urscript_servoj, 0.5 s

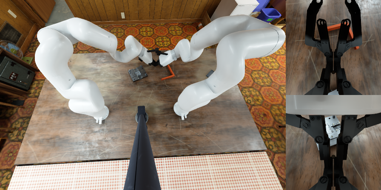R joints 16 4 -10 142 70 55 42, 437 -146 113, 0 77 -64, 100 0 0, 2. L joints 2 22 46 123 45 18 -89, 437 -114 139, 0 -64 -77, -100 0 0, 11. Camera -104 -3 782, 36 -2 -93, -5 -100 0
servoj([0.2712, 0.0692, -0.1761, 2.4858, 1.2141, 0.9660, 0.7342]) # right
rq_move(250) # right
servoj([0.0300, 0.3853, 0.8043, 2.1479, 0.7901, 0.3190, -1.5480]) # left
rq_move(223) # left

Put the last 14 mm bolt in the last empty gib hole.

servoj([0.2707, 0.0685, -0.1763, 2.4852, 1.2138, 0.9685, 0.7346]) # right
rq_move(255) # right
servoj([0.0327, 0.3903, 0.8032, 2.1467, 0.7889, 0.3153, -1.5477]) # left
rq_move(255) # left
